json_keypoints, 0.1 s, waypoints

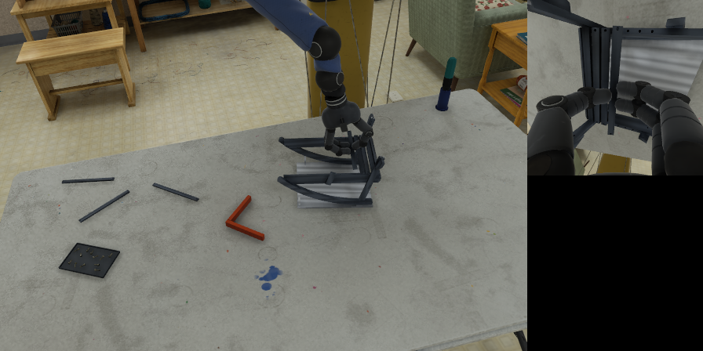R 867 -335 146, 7 27 -96, -26 -93 -28, 5, tips 0 -17 159, 15 11 160, -15 11 160. Base. Camera 1898 -788 1038, -74 12 -66, 23 97 -7
{"arm": {"points": [858.3, -366.7, 261.0, 870.4, -323.1, 149.2, 864.0, -346.4, 142.2], "thumb": [0.0, -16.7, 159.4], "index": [15.2, 11.1, 159.8], "middle": [-15.2, 10.9, 160.4]}, "base": [0.0, 0.0, 0.000]}

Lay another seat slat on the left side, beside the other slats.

{"arm": {"points": [859.4, -364.0, 255.3, 870.3, -323.2, 142.5, 865.0, -342.5, 136.9], "thumb": [0.0, -10.8, 156.3], "index": [15.2, 8.6, 158.1], "middle": [-15.2, 6.1, 158.4]}, "base": [0.0, 0.2, 0.000]}
